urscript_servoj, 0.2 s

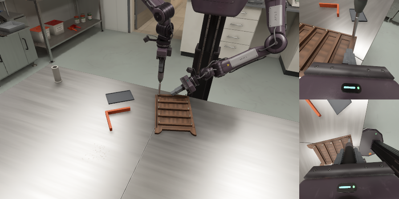R joints 92 49 -122 119 -62 -13 57, 358 -204 956, 0 -1 -100, -99 -16 0, 31. L joints 28 21 -104 79 19 -12 -139, 331 -126 795, 40 -72 -56, -87 -49 0, 0. Torso joints 874. Base. Camera 1320 39 1490, -76 -23 -60, -32 95 4
servoj([1.6132, 0.8596, -2.1296, 2.0809, -1.0897, -0.2293, 0.9964]) # right
rq_move(183) # right
servoj([0.4939, 0.3634, -1.8137, 1.3814, 0.3236, -0.2116, -2.4218]) # left
rq_move(255) # left
set_torso([0.874])
set_base([0.000, 0.000, 0.0000])

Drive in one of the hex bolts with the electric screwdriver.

servoj([1.6040, 0.8583, -2.1313, 2.0713, -1.0801, -0.2329, 0.9873]) # right
rq_move(255) # right
servoj([0.4924, 0.3552, -1.8152, 1.3572, 0.2991, -0.2259, -2.4137]) # left
set_base([0.000, 0.000, 0.0002])
